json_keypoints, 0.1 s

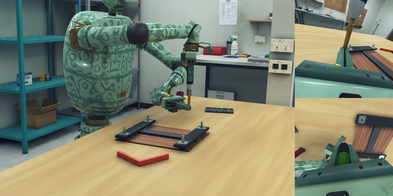R 522 -40 224, -1 0 -100, 34 -94 0, 30. L 513 -37 86, 90 -42 -8, -43 -91 0, 4. Base. Camera 1163 -1779 502, -43 88 -20, 90 44 2
{"right": {"points": [522.7, -40.4, 344.2, 513.4, -17.1, 224.3, 530.4, -63.7, 224.2]}, "left": {"points": [405.0, 13.7, 95.4, 508.2, -47.9, 86.1, 518.3, -26.4, 86.0]}, "base": [0.0, 0.0, 0.000]}

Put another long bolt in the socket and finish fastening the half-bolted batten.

{"right": {"points": [522.2, -41.3, 346.1, 518.0, -31.7, 226.2, 524.9, -50.9, 226.1]}, "left": {"points": [404.7, 13.6, 96.3, 508.3, -47.4, 87.7, 517.9, -27.0, 87.7]}}
